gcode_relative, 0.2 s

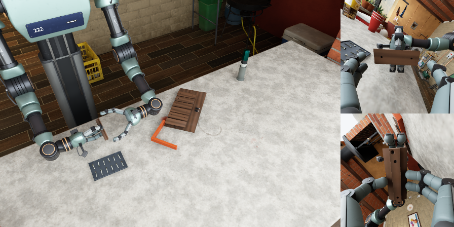R 431 14 92, -1 100 0, -50 -1 -87, 30, tips 0 -25 129, 12 22 131, -12 22 131. L 432 46 92, 2 -100 0, -87 -1 50, 118, tips 0 68 145, 12 -67 147, -12 -67 146. Base. Camera 1257 -145 964, -60 38 -70, 53 85 0

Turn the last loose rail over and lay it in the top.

T1 G91 G1 X-0.2 Y-0.4 Z-0.3 A0.0 B0.0 C0.0 S15.5
T2 G91 G1 X0.6 Y-14.6 Z-0.9 A0.0 B0.0 C0.0 S118.0
